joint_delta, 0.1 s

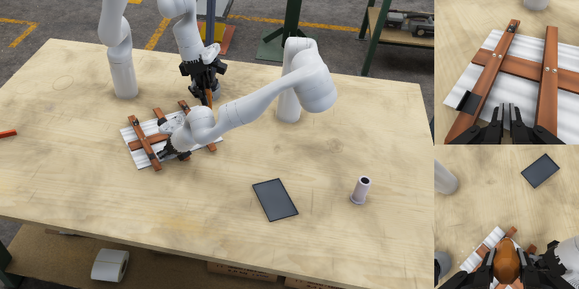R joints 85 17 38 108 -26 48 47, 283 62 225, 3 26 -97, 99 -16 -1, 30. L joints -5 71 -61 99 32 36 68, 374 -58 32, -33 -51 -79, -84 54 0, 8. Camera 1254 307 1014, -69 -15 -71, -21 98 0

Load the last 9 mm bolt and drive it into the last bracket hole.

R499504499504498497501470 L501501503500501499499501
